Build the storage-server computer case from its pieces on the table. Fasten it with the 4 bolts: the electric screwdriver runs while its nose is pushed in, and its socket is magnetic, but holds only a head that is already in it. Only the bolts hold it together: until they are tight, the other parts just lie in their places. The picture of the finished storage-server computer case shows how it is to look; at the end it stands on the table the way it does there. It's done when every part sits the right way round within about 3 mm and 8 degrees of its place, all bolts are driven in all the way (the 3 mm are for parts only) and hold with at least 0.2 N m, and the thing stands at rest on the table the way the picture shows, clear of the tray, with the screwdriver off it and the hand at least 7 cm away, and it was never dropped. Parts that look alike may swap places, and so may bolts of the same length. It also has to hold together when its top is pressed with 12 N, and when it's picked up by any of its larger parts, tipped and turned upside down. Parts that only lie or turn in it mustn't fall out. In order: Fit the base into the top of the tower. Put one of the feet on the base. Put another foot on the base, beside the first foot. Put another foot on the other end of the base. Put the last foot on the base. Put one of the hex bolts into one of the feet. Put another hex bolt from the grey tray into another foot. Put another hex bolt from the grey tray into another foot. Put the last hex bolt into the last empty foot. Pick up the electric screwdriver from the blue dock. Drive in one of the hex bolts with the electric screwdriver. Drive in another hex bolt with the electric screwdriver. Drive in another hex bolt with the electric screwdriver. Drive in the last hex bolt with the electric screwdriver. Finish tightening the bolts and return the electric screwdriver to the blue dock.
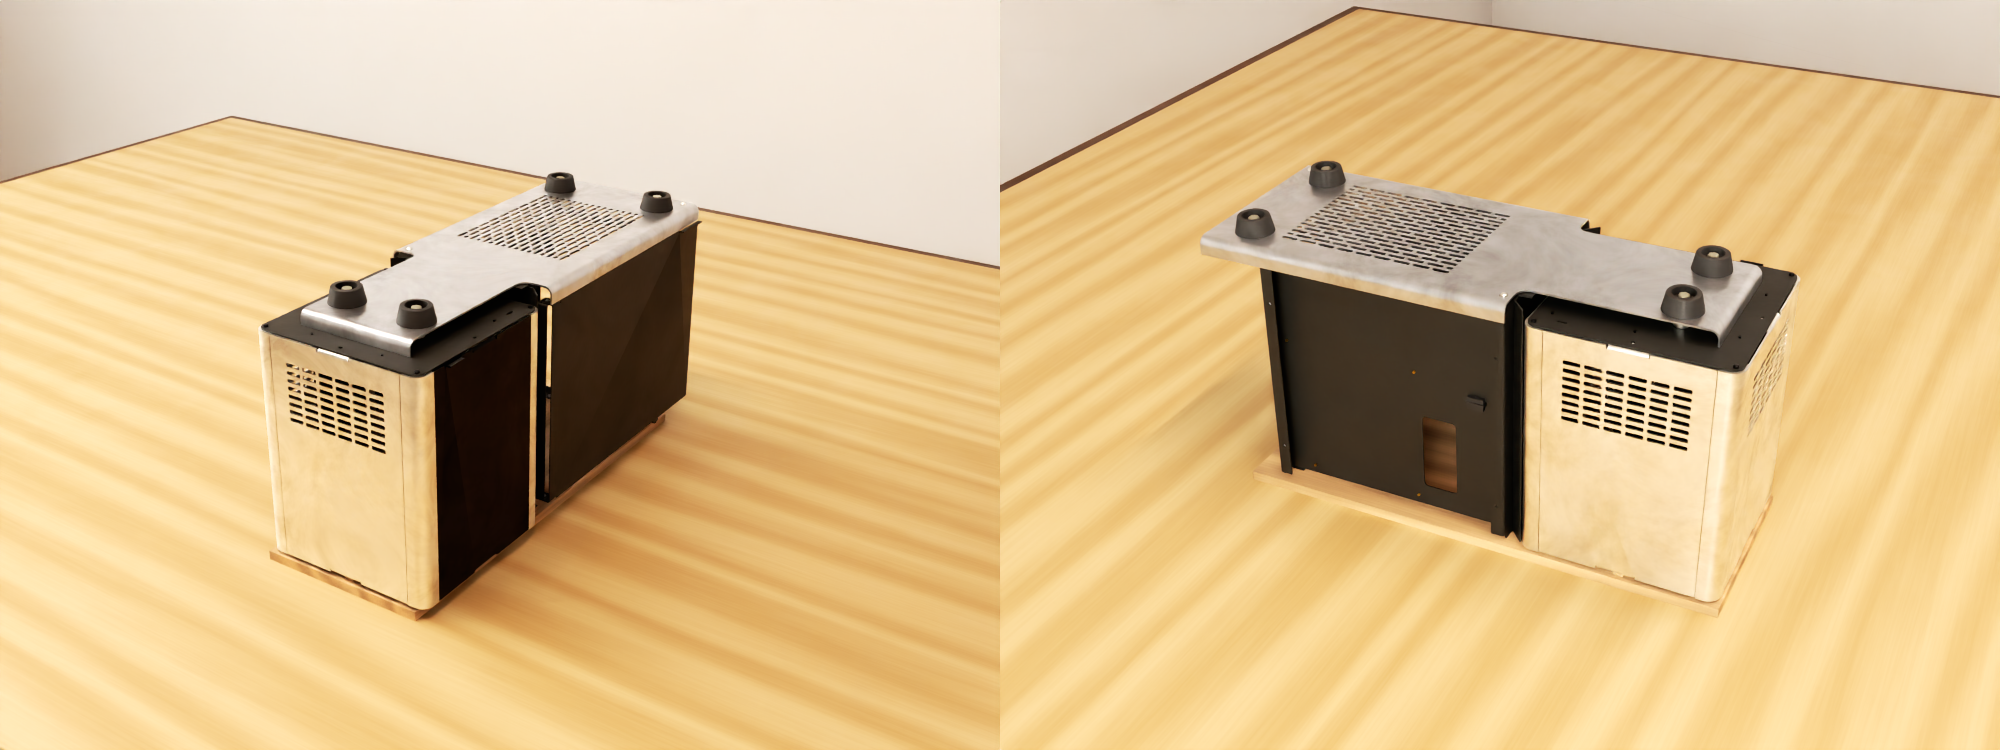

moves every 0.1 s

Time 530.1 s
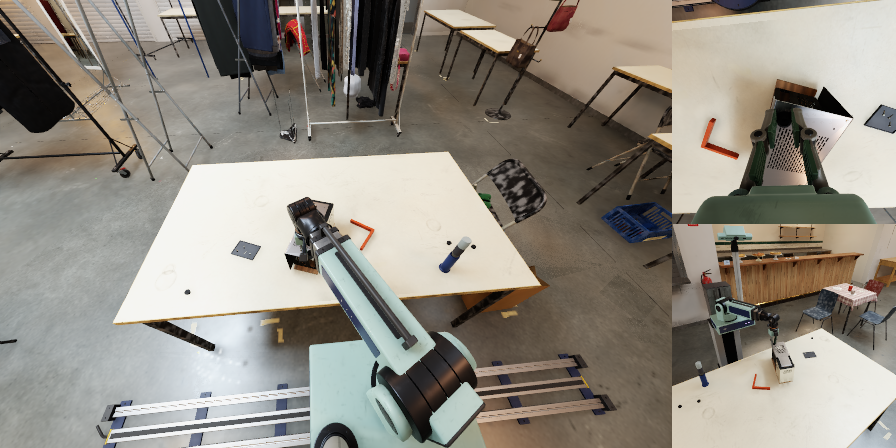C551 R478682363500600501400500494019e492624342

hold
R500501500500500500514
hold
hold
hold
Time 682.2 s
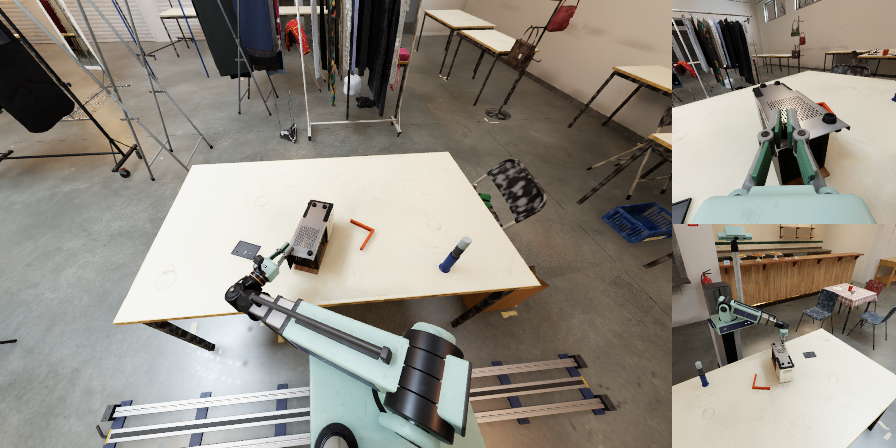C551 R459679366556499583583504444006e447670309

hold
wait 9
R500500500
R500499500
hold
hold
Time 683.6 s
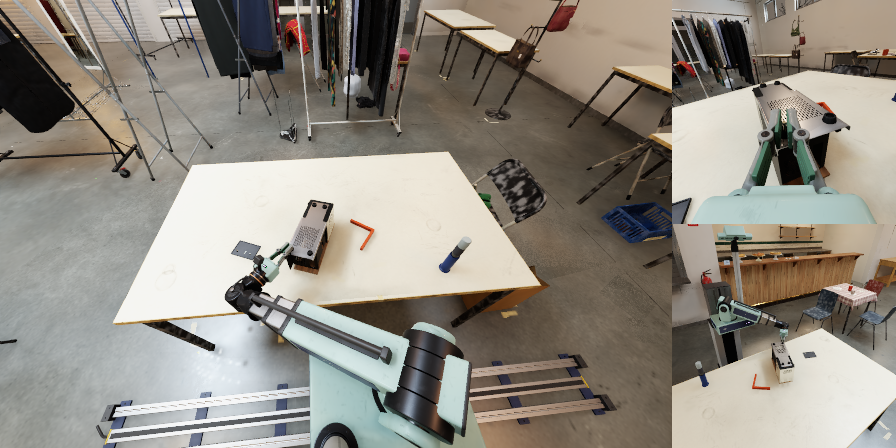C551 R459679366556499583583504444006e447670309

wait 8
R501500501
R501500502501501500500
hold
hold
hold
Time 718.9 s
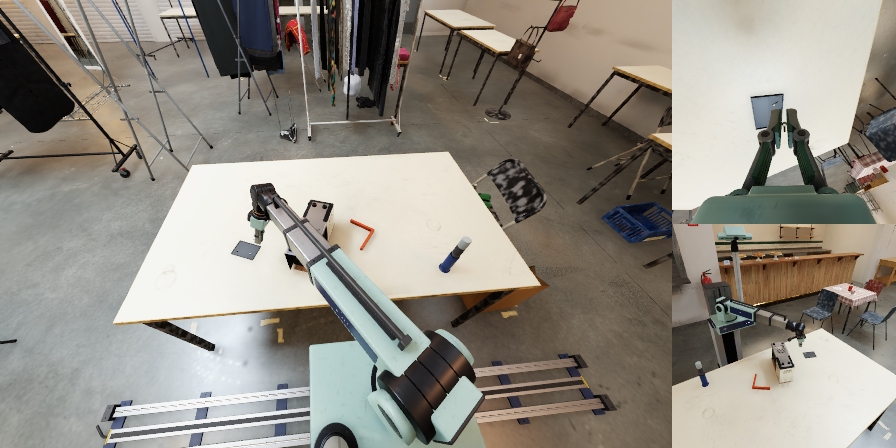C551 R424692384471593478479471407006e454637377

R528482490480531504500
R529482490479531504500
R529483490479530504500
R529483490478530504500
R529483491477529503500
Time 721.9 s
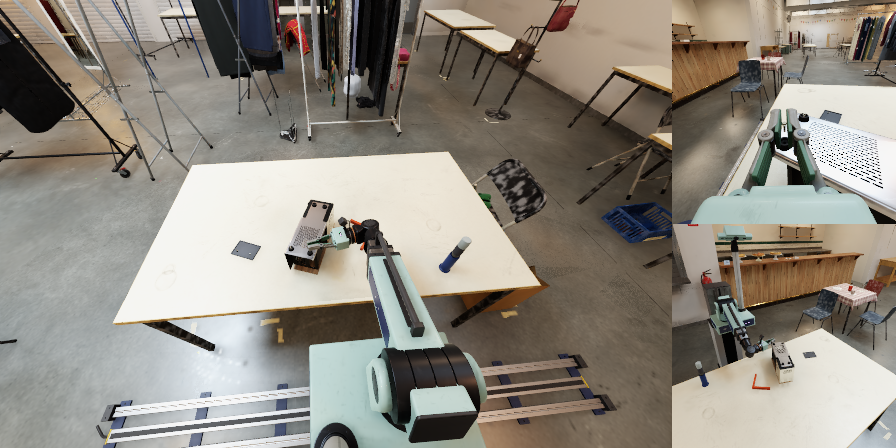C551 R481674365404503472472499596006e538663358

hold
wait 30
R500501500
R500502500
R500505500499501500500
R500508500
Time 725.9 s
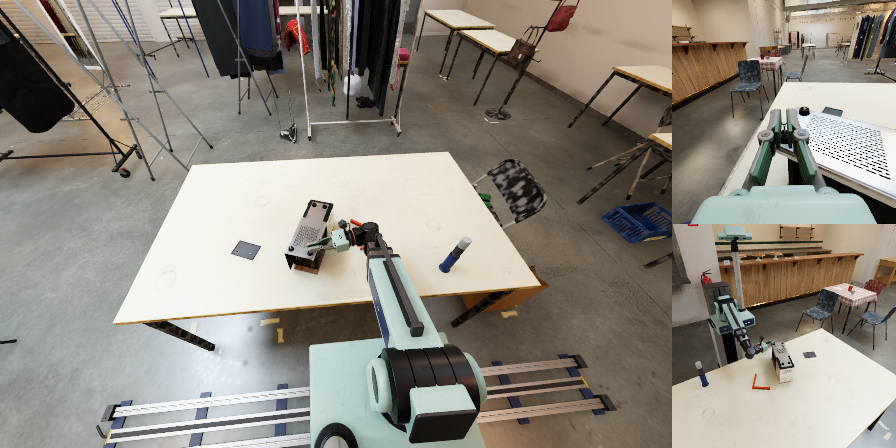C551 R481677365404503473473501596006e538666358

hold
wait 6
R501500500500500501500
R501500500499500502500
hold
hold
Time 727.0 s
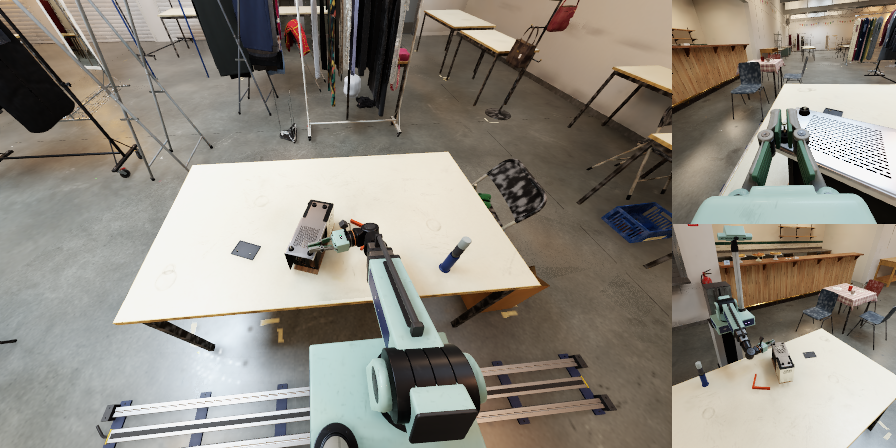C551 R481677365404501473473501596006e538667358

hold
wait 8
R500503500
R500506500
R500509500
R500510500
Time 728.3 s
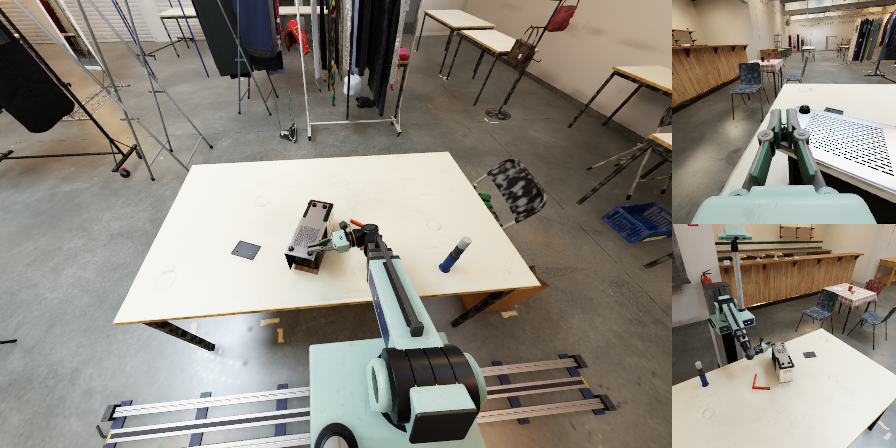C551 R481679365404501473473501596006e538668358

R500508500
R500506500
hold
hold
hold
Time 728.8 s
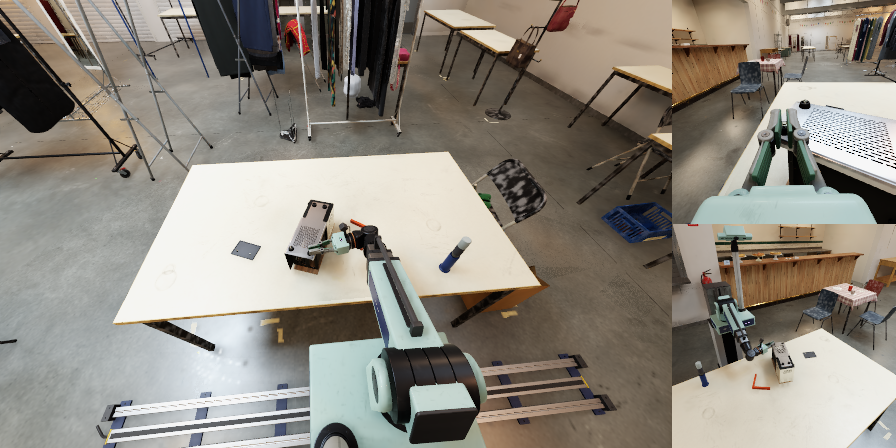C551 R481681365404501473473501596006e538670358

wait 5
R500500500500500500515
R500500500500500500508
hold
hold
hold
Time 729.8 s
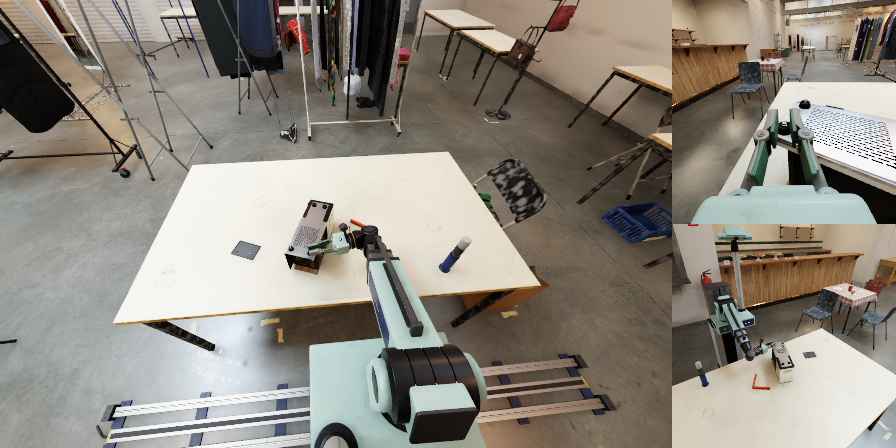C551 R481681365404501473473501596015e538670358

hold
R500500500500500500522
R501499500
R501498501
R502496501
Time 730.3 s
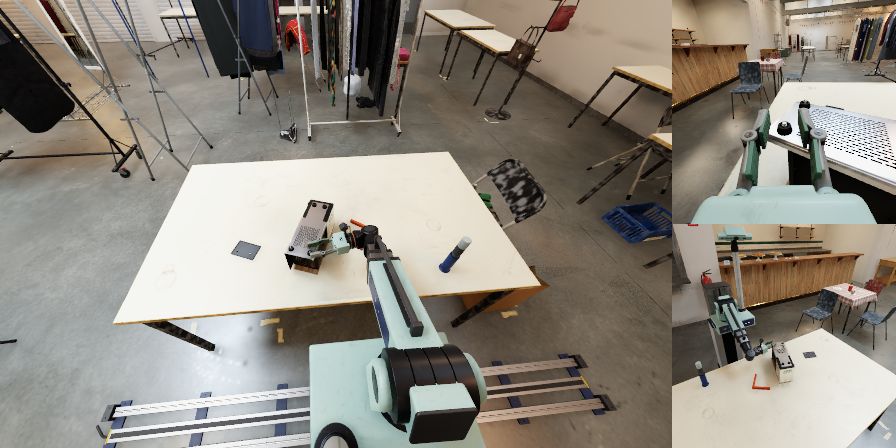C551 R481681365404501473473501596036e538670358

R502493501
R503491501
R503490501
R503491501
hold
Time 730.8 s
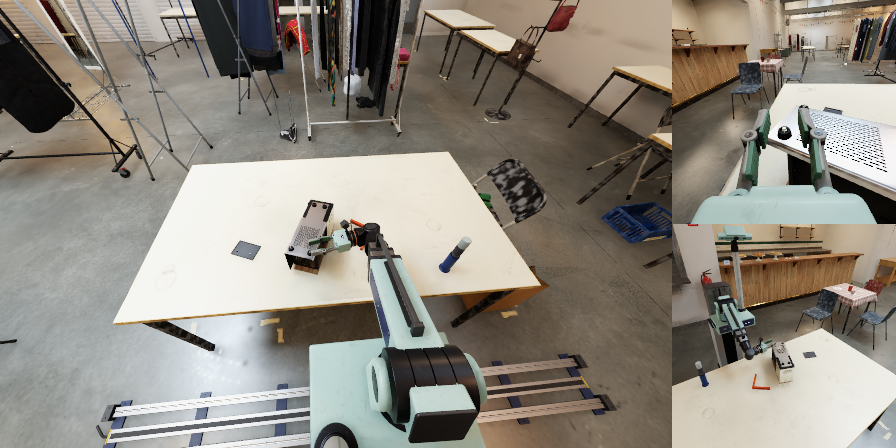C551 R482678366404501473473501596036e539667359

R501496500
hold
hold
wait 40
R500498500501500500500
R499493501503500500500
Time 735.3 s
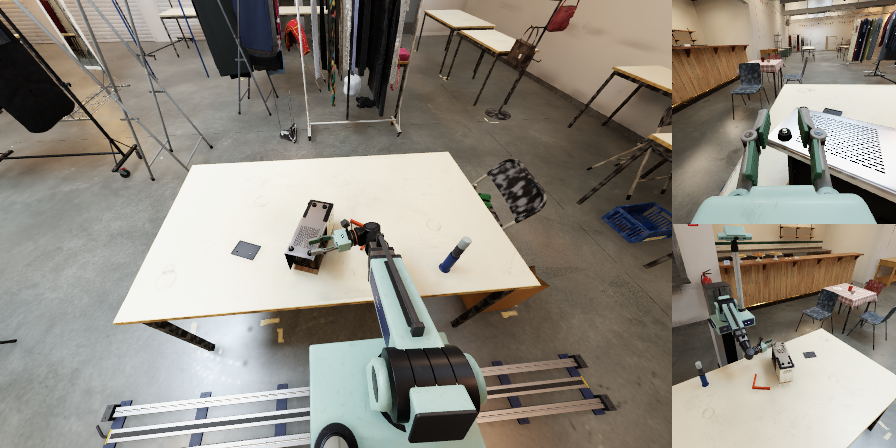C551 R482676366404501473473501596036e539666359

R496484503508499500500
R493477505514498500506
R491474507522496499500
R489476509529495498500
R487482511534493498500
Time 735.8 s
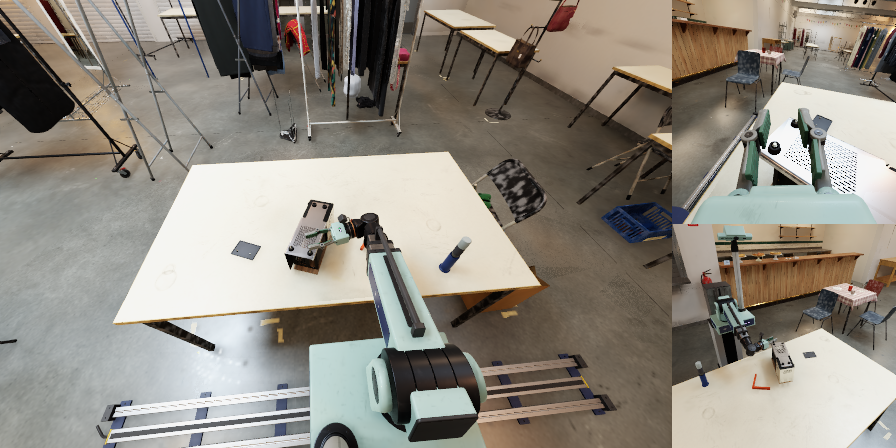C551 R480670367405506470470485594036e536657361

R486487512536492498500
R484492513537491499500
R483496514537490499500
R482499515537488499500
R481502517536487499500
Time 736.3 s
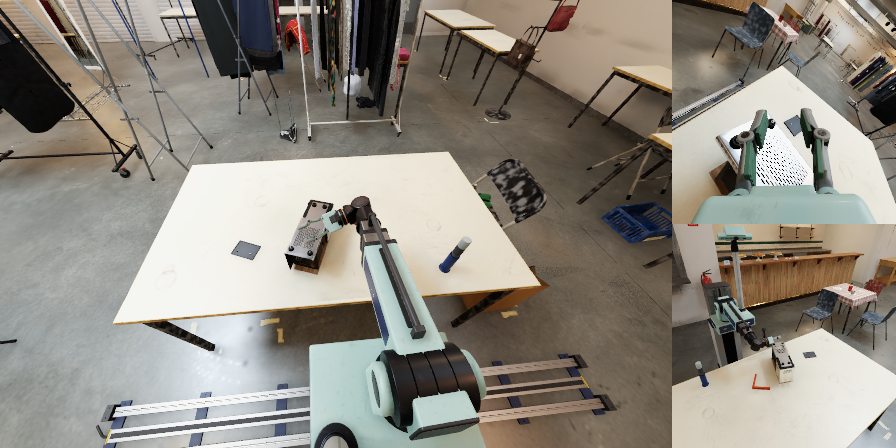C551 R474665372409524467459444572042e529646368

R479504518536485499500
R477505519535484499500
R476506519535483499500
R475507519534482500500
R474508518533481500500
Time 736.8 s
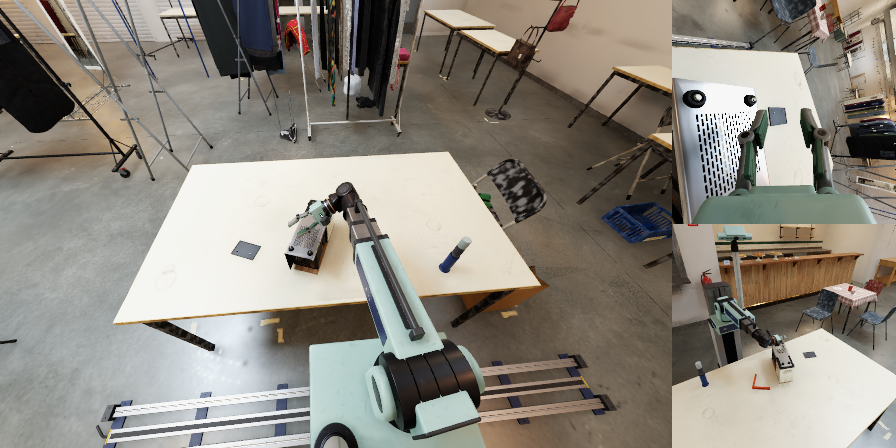C551 R465667380417544464447418522042e518639377

R474508518533480500500
R474508517532479500500
R474508517532479500500
R474509517531478500500
R474508516530477501500
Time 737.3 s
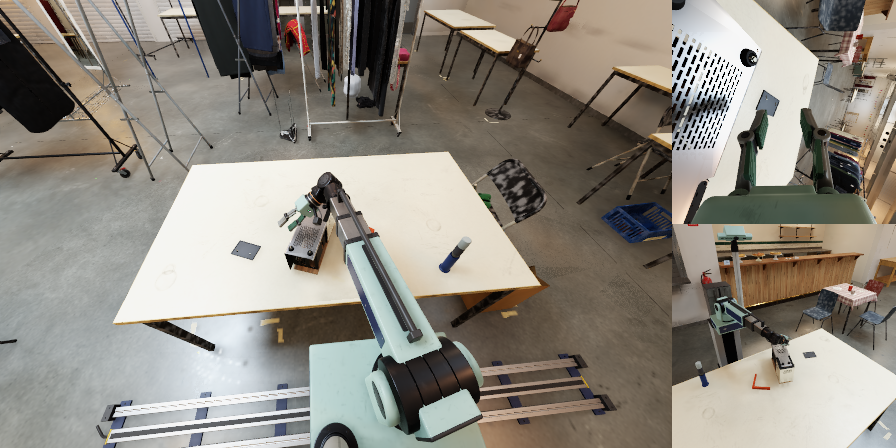C551 R455670386427558465448418475042e504635384

R474509516529475500500
R474510515529474500500
R474510514528474500500
R473510513527473500500
R473511512527473500500
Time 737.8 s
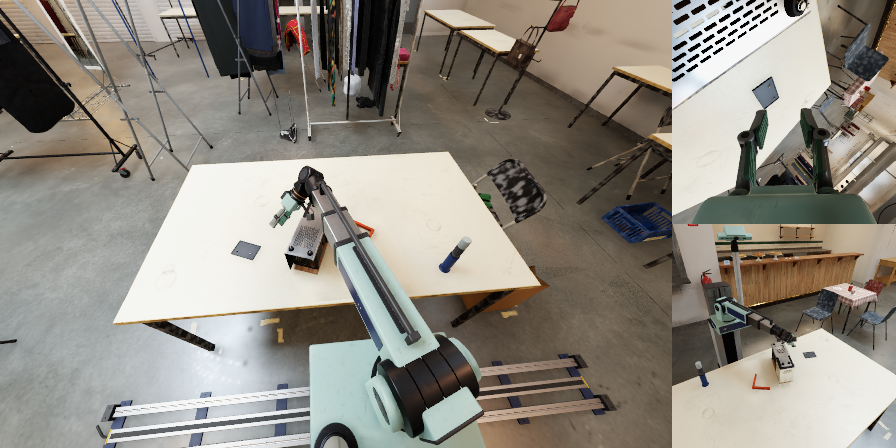C551 R444674392439572467468440427042e489632389

R473511512526472500500
R473512511525471499500
R473513510524470499500
R472513509523469499500
R473513507523469499500
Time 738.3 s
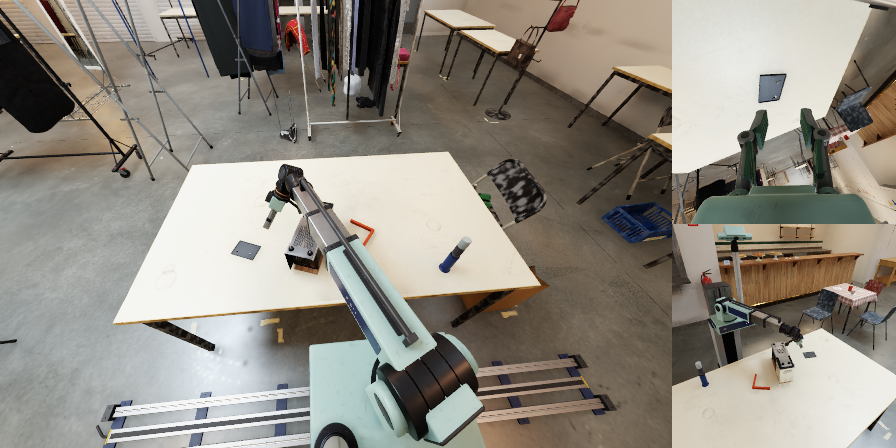C551 R433679396452583472503470405042e473630391

R473513505522468498500
R474513504521468498500
R474514502520467497500
R474516500519467497500
R475517498518467497500
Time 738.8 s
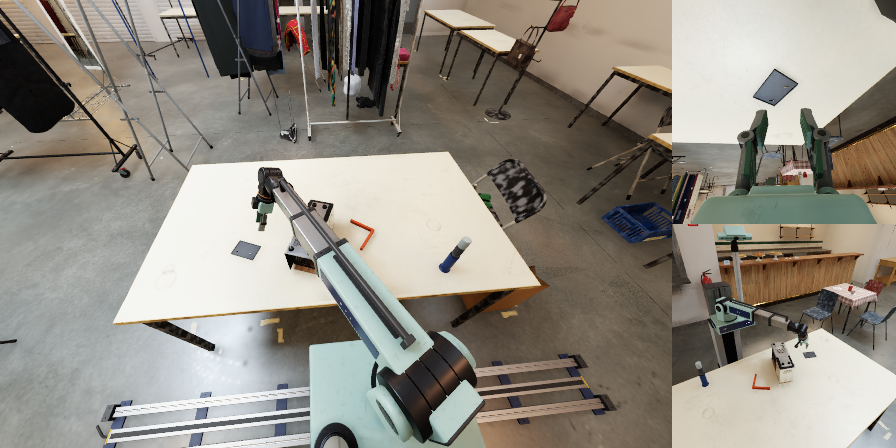C551 R423685397466592479545496411042e456631389

R476517497518466497500
R478517496517466496500
R479518494516465496500
R480519492515465495500
R481519491514465495500
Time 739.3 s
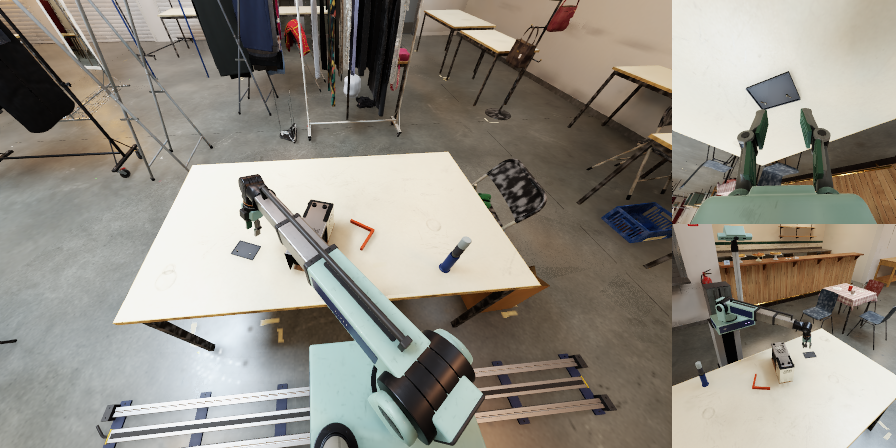C551 R415691396477596487578510438042e442635384

R482520490513464494500
R483521490513464493500
R485524489512464493500
R486528489510466492500
R488534489507469492500
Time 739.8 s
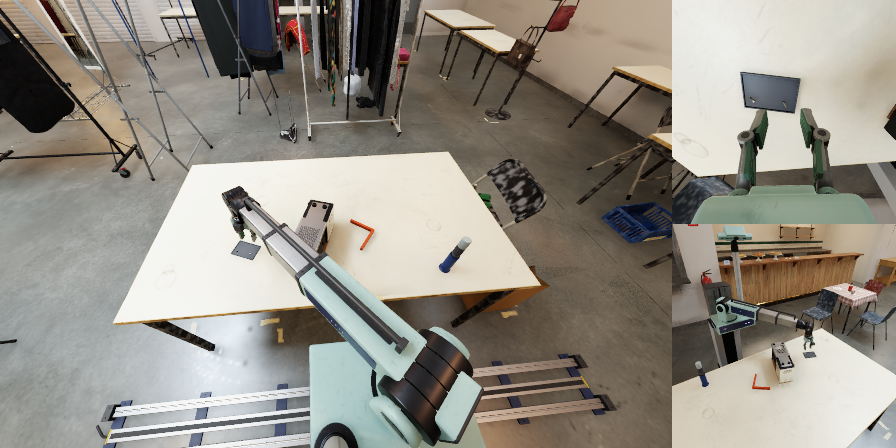C551 R408700392490599497598510484042e430641376

R489538490505474492500
R491536493502483494500
R493531494500490496500
R496522497499496497500
R498513498
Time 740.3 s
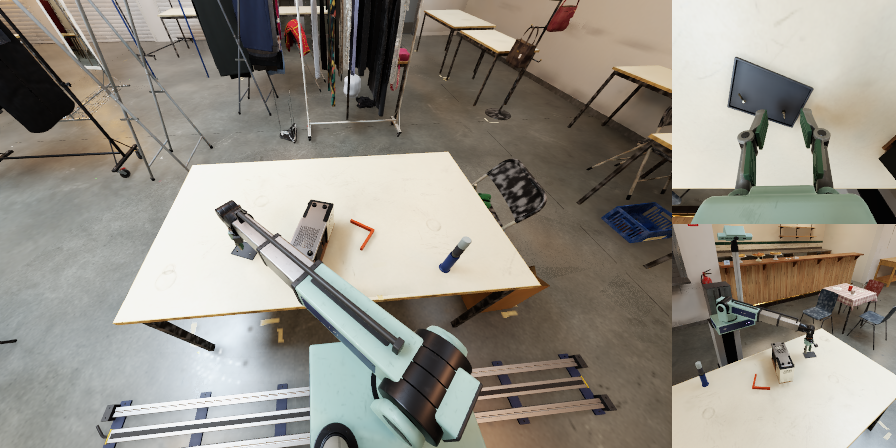C551 R405713389499600500599501512042e423652372

hold
R500502499
hold
hold
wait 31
R500500500500500500468
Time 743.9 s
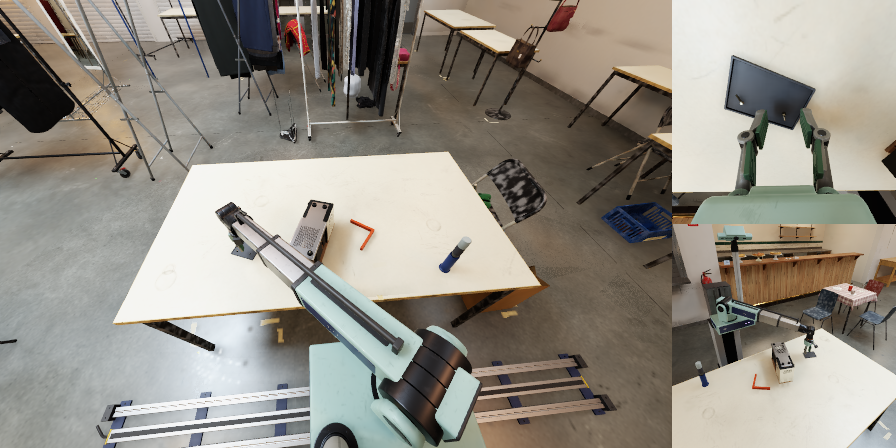C551 R404715388500600500599500513042e422654372

R500501500
R500503500500499500500
R500506500500498500500
R500510500500497500500
R499512500500496500500
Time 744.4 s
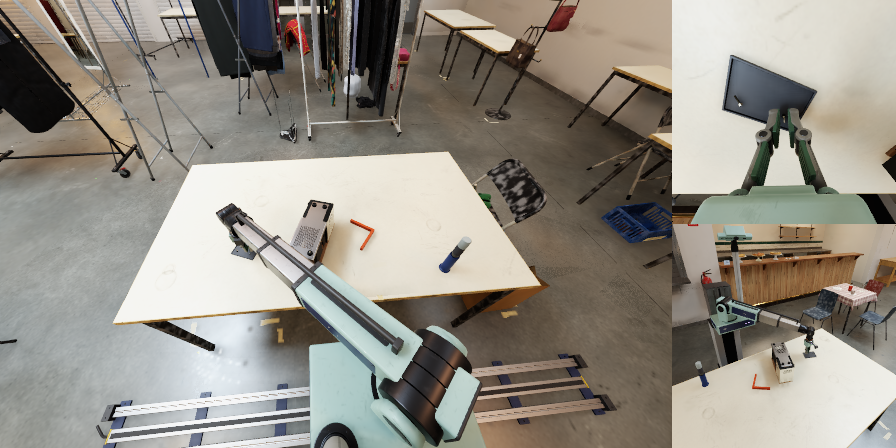C551 R404717388500600500599500514010e422655372

R499513500500496500500
R499510500
R500507500500498500500
hold
hold
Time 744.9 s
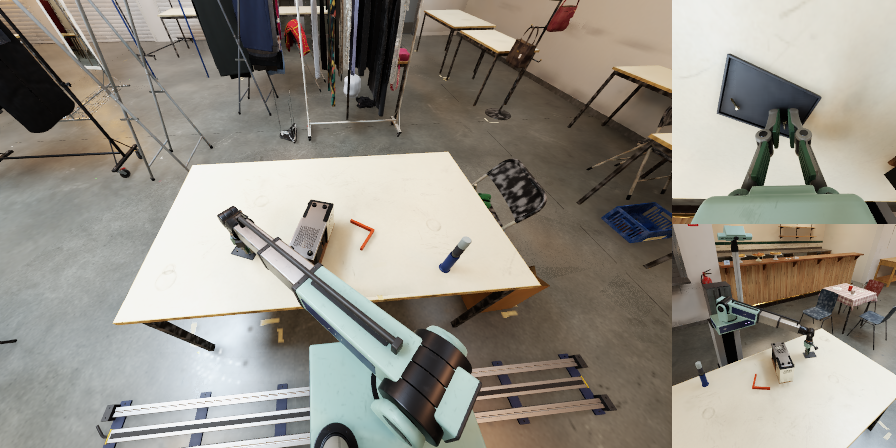C551 R404721388500600500598500518010e422658373

hold
hold
hold
hold
hold
hold
hold
hold
hold
hold
R499500500499499500500
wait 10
R501500500499501500500
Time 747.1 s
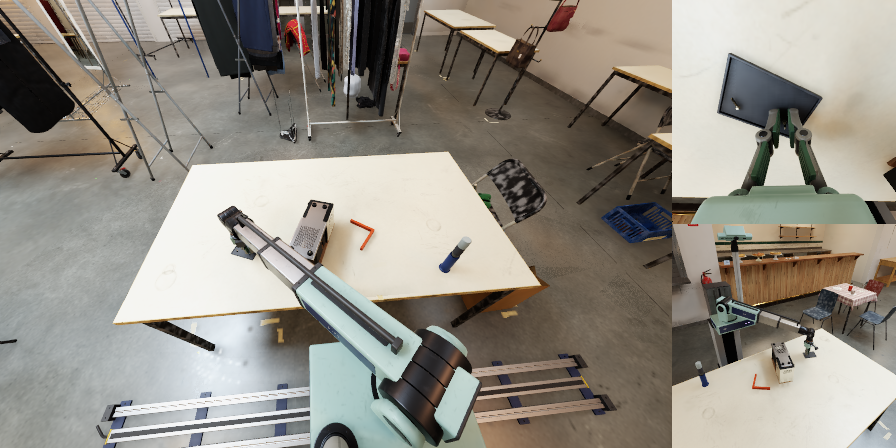C551 R404721388500600499598500519010e421658373

hold
R501500500499501501500
hold
hold
hold
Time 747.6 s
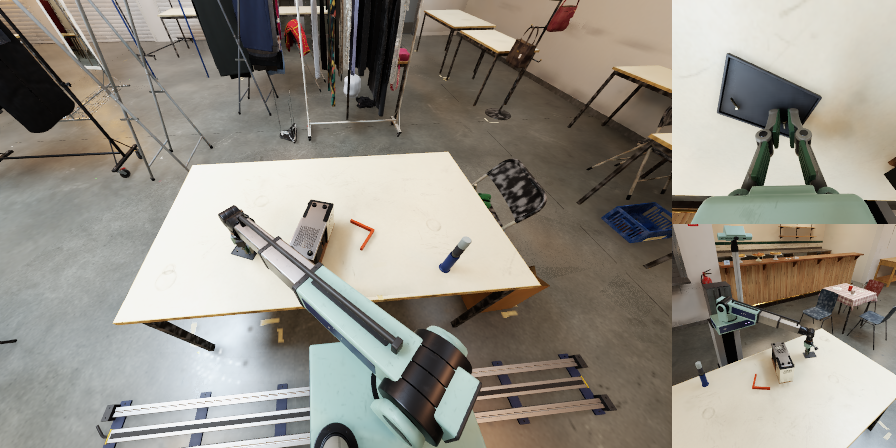C551 R404721388500600498598501518010e422658373

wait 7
R500502500
R500504500
R500505500
R500505500
hold
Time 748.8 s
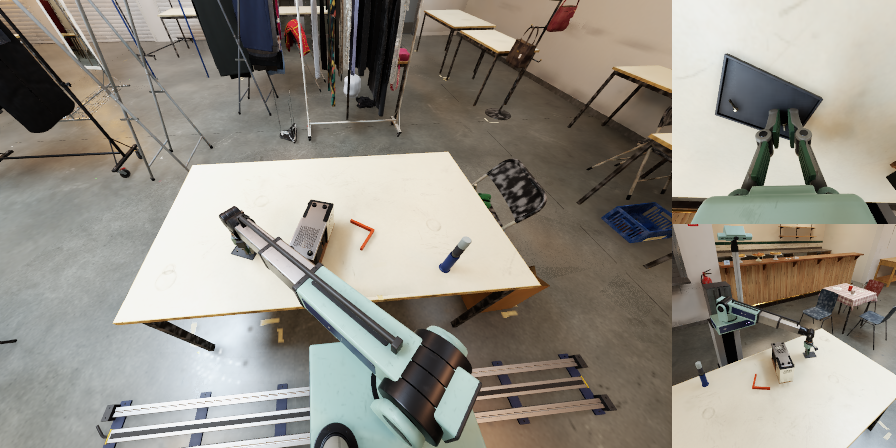C551 R404722388500600498598501518010e422660374

R500500500
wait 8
R500500500500500500490
hold
hold
hold
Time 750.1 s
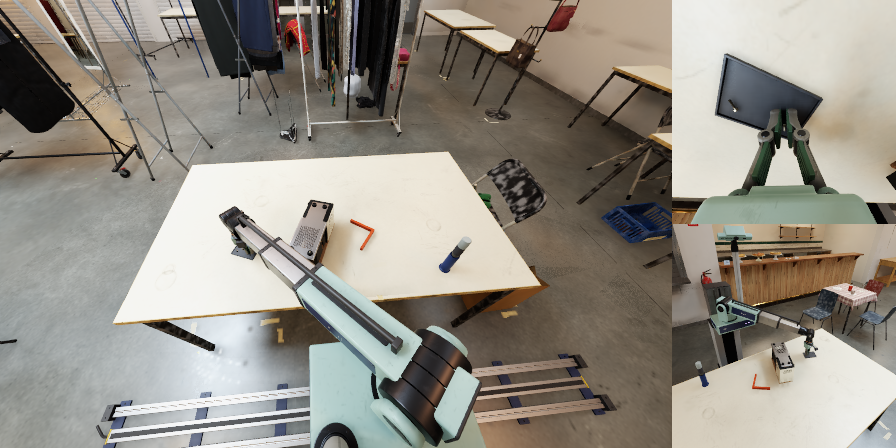C551 R404722388500600498598501518006e422659373

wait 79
R500498500
R501494500
R506485503502501500500
R512474506504503500500
R523467511508507495500
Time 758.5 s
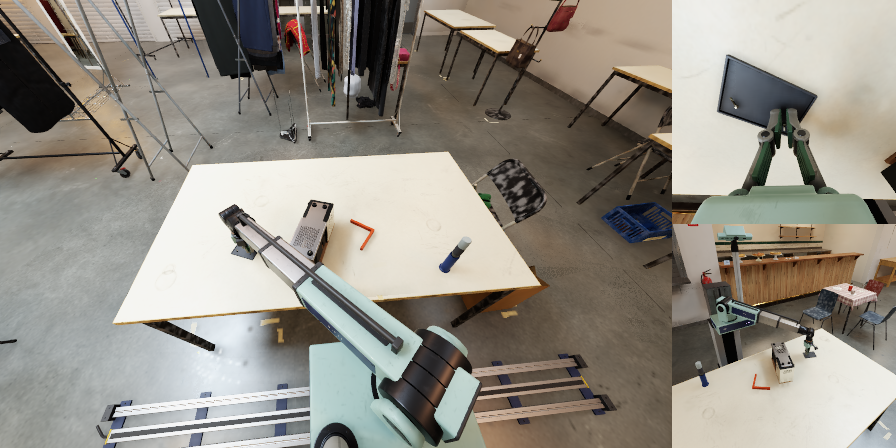C551 R406718389500600499598501517006e424656373

R533464515511512490500
R539465518515516485500
R542466520517518482500
R543468522519520481500
R544469523520520481500
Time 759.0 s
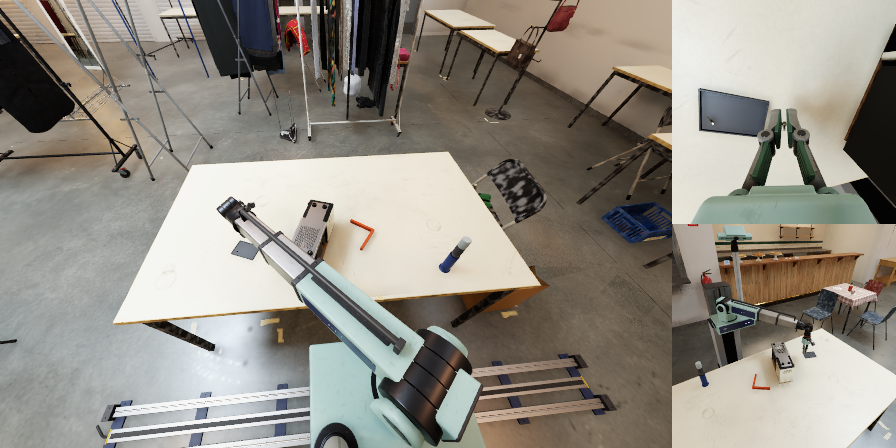C551 R420704396518597516598482496006e427646370

R545469523521521481500
R544469522521521482500
R544469522522521482500
R543471522523521483500
R543472522525520483500
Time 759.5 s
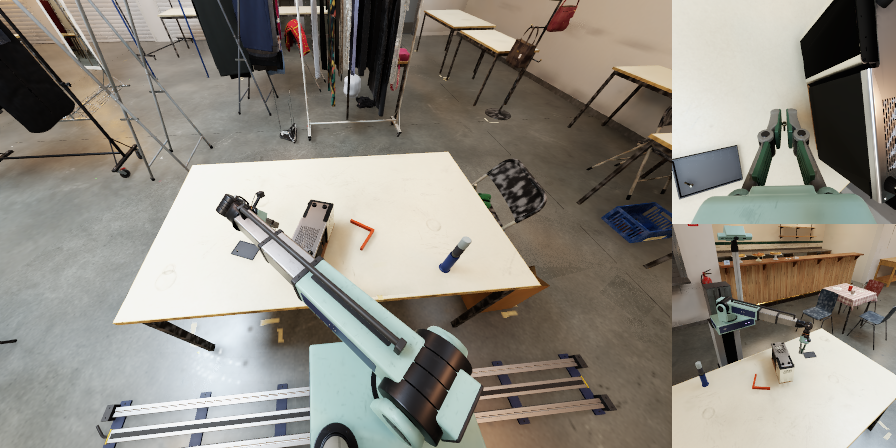C551 R438692405547582533586466461006e428643370

R543472522525520484500
R542472522526520484500
R541472522526519485500
R540473522527519485500
R540473521528518485500
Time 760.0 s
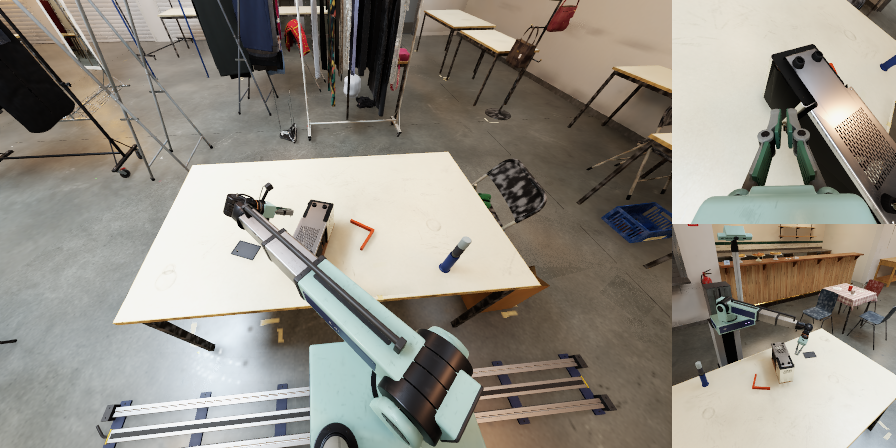C551 R453682413569560541566469432006e431646374

R541474521528517485500
R540475521528516486500
R540477522526515487500
R538481521523514488500
R531491517516510490500
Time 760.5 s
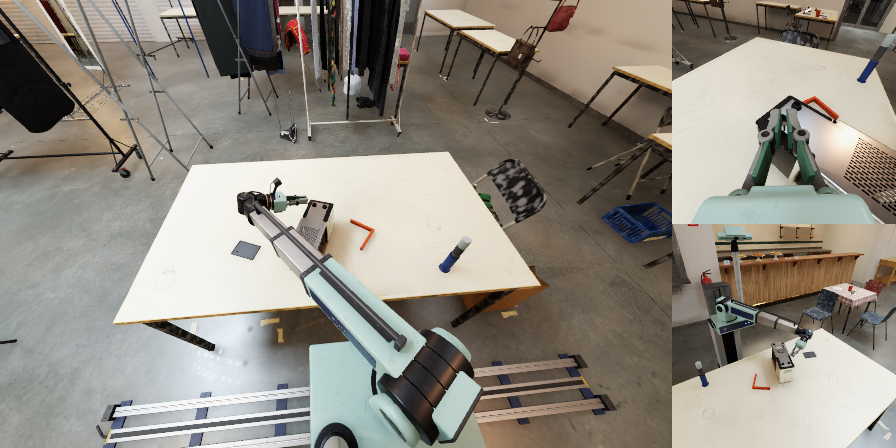C551 R470672423588528538542491410006e436652383

R523503513509507493500
R514508508
R508508505501502498500
hold
hold
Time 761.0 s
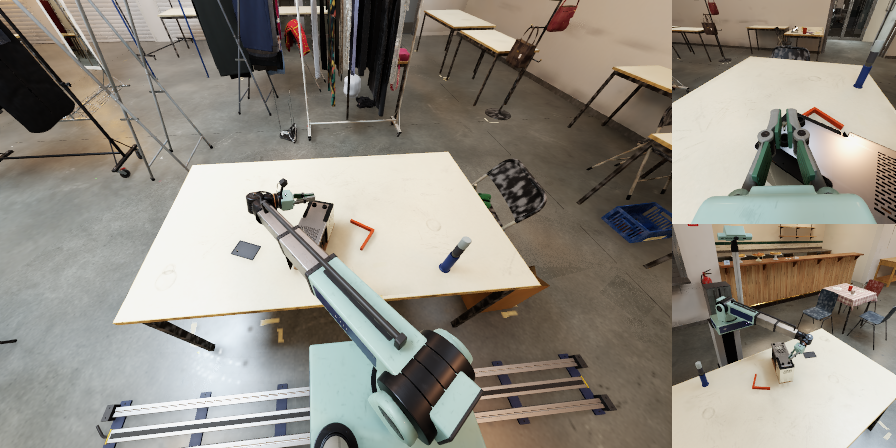C551 R476673427592519534536496407006e439658389

R500501500
hold
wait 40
R500502500
R500504499
R500508499501500500500
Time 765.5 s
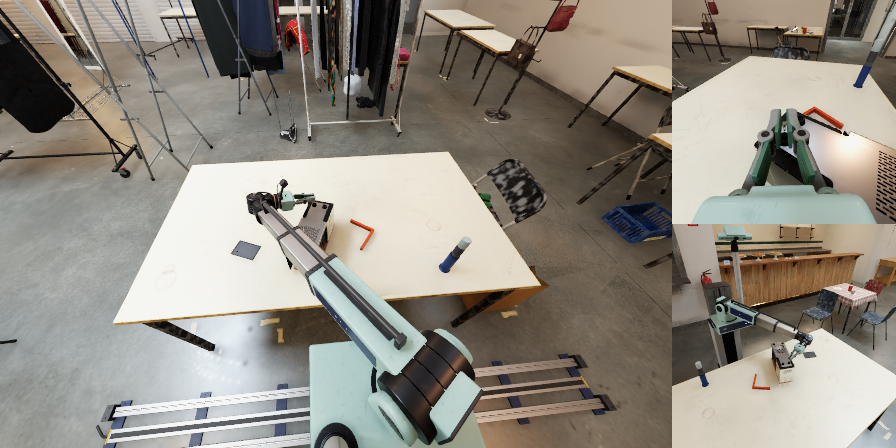C551 R476674427592519534536496407006e439658389

R500510499
R500509500
R500507500
hold
hold
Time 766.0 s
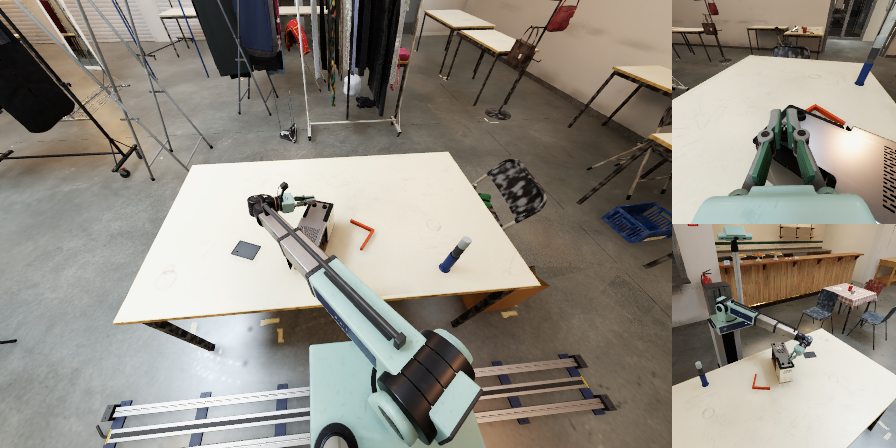C551 R476677426592519535536497407006e439661388

hold
hold
hold
hold
hold
hold
hold
hold
R500500500501500500500
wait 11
R500501500
R500503500
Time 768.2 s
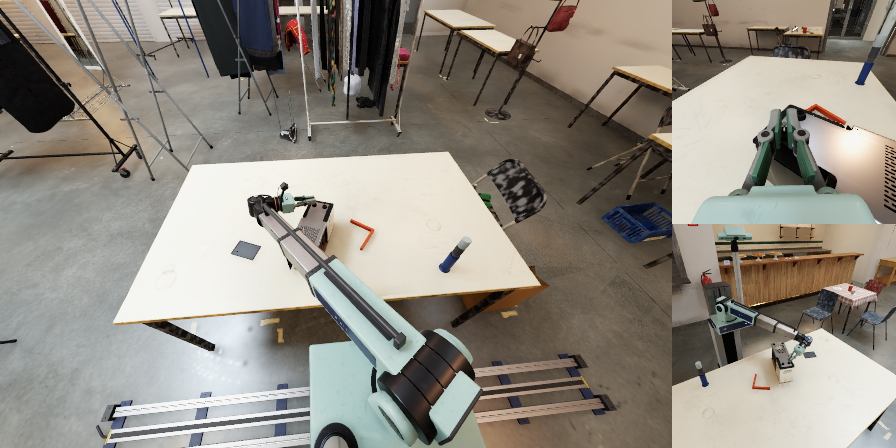C551 R476677426592518535536498407006e439661388

R500506500
R500509500
R500509500
R500508500
hold
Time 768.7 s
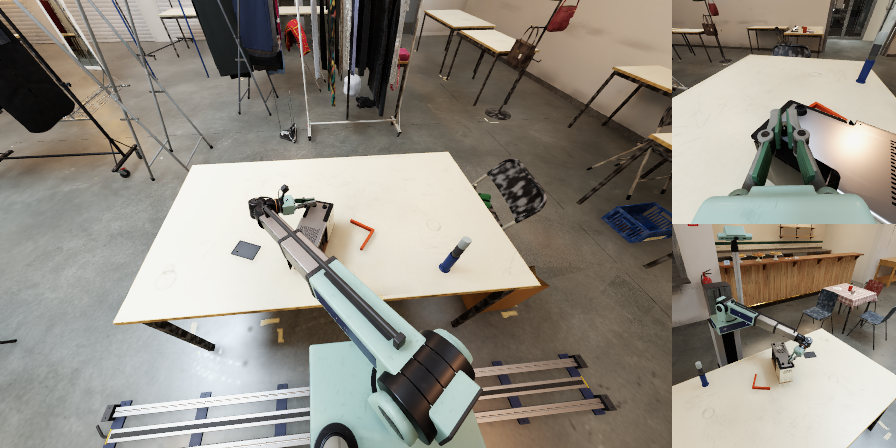C551 R476680426592518535536497407006e439664388

hold
hold
hold
hold
hold
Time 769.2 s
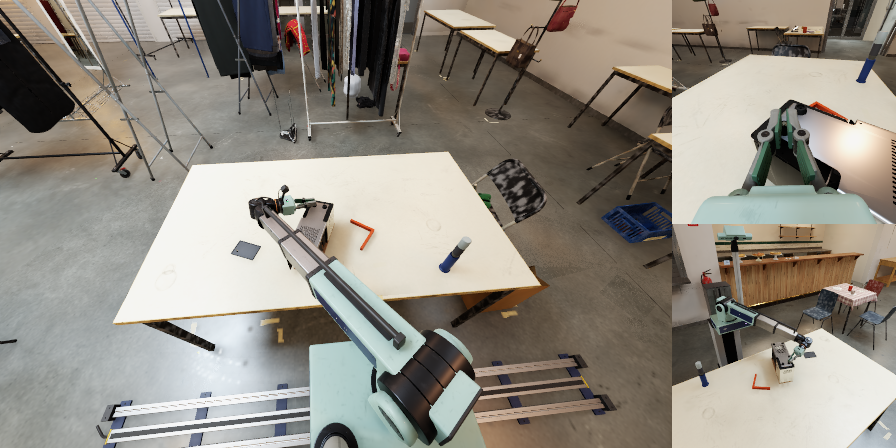C551 R476680426592518535536498407006e439664388

hold
hold
hold
R500500500500500500514
R500500500500500500508
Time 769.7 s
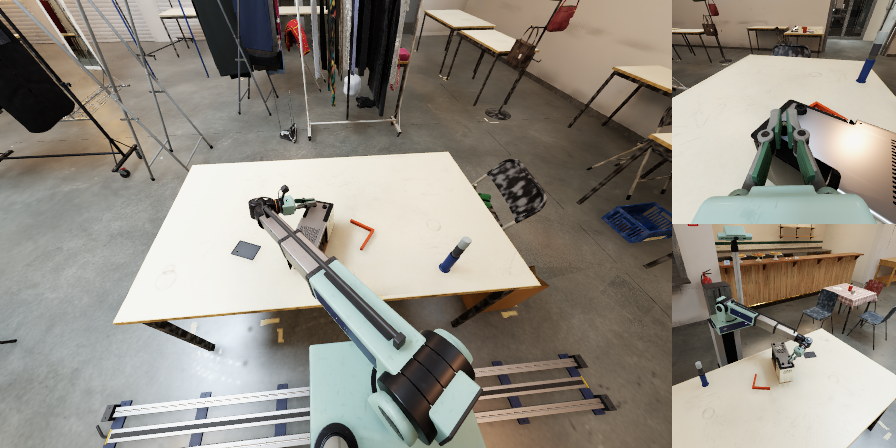C551 R476680426592518535536498407006e439664388

hold
hold
R500500500
hold
R500500500500500500522
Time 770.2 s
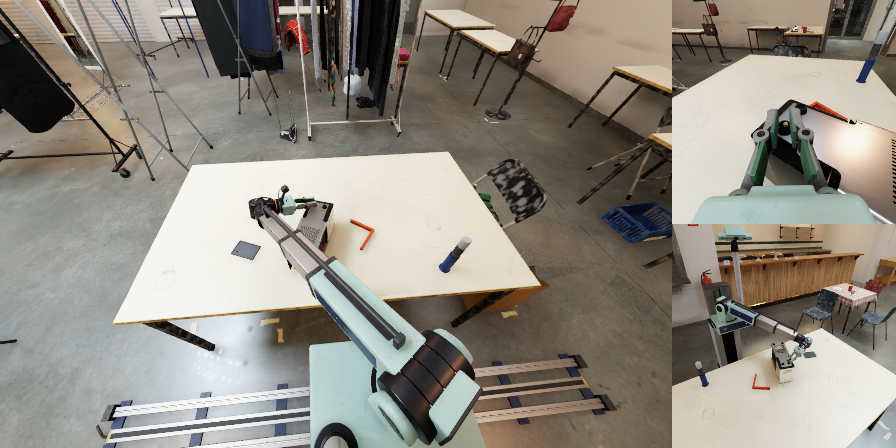C551 R476680426592518535536498407014e439664388

R500499500
R499498500
R498495500
R497492499
R497490499
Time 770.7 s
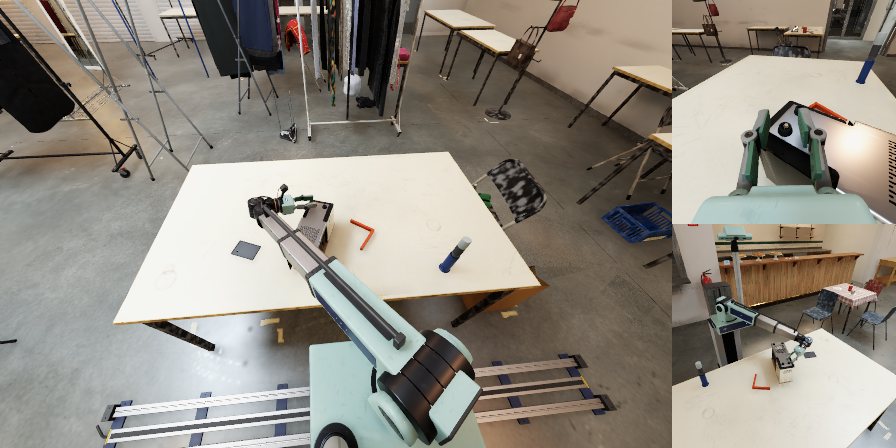C551 R476679426592518535536498407036e439663388

R497490499
R497492499
R498495499
hold
hold
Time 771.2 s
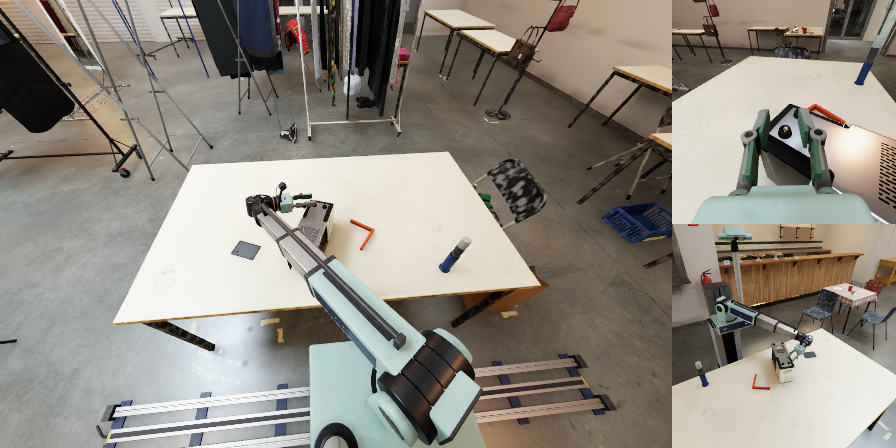C551 R475676426592518535536498407036e438661388

hold
hold
hold
hold
hold
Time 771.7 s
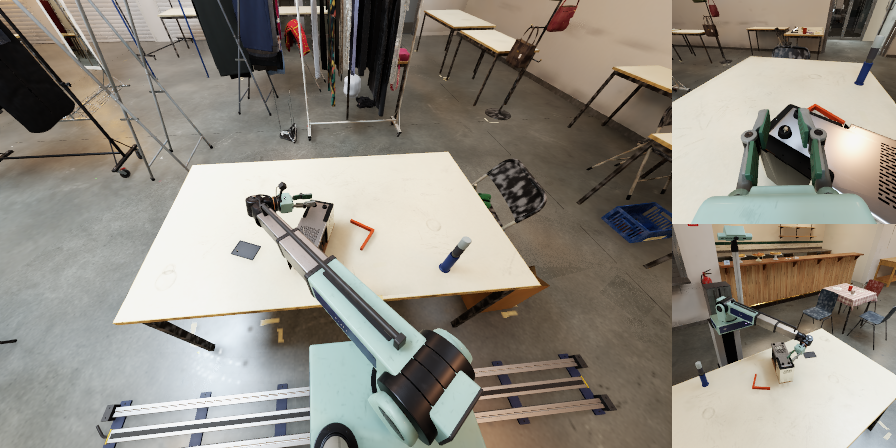C551 R475676426592518535536498407036e438661388

hold
hold
hold
hold
hold
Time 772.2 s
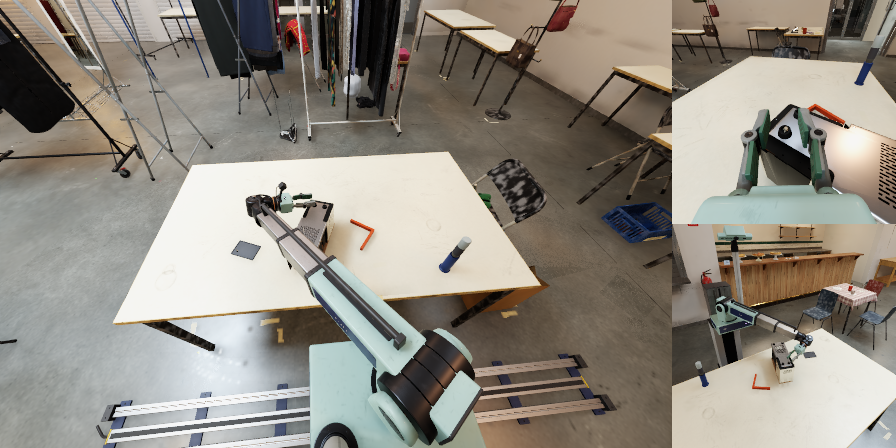C551 R475676426592518535536498407036e438661388

hold
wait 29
R500499500
R499497500
R495493498500500501500
R487489494499500503500
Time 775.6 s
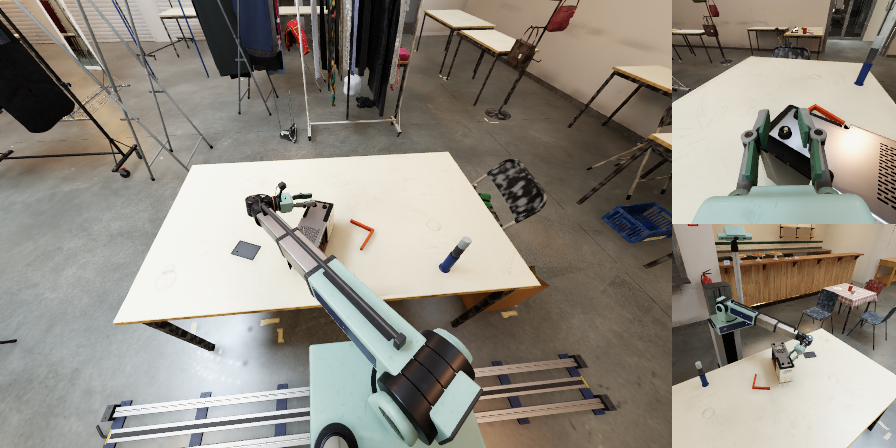C551 R475675426592518535536498407036e438660388

R476491488497499507506
R463500482495498513500
R453510479493497518500
R448518478492496521500
R446520478491496523500
